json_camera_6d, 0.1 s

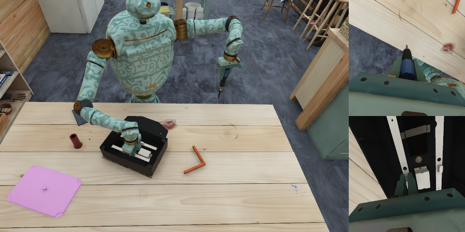R -216 199 1142, -6 66 75, 38 -68 62, 7. L 284 -226 1218, -4 65 76, -95 20 -22, 27. Base. Camera 1083, 4 -65 -76
{"right": {"position": [-0.216, 0.199, 1.142], "rotation": [-0.923, -0.322, 0.211, 0.381, -0.683, 0.623], "gripper": 0.007}, "left": {"position": [0.284, -0.226, 1.218], "rotation": [0.298, 0.731, -0.613, -0.954, 0.201, -0.224], "gripper": 0.027}, "base": [0.000, 0.000, 0.000]}

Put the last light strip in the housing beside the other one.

{"right": {"position": [-0.217, 0.205, 1.150], "rotation": [-0.923, -0.319, 0.215, 0.380, -0.678, 0.629], "gripper": 0.000}, "left": {"position": [0.284, -0.227, 1.217], "rotation": [0.299, 0.730, -0.614, -0.953, 0.202, -0.224], "gripper": 0.000}, "base": [0.000, 0.000, 0.000]}
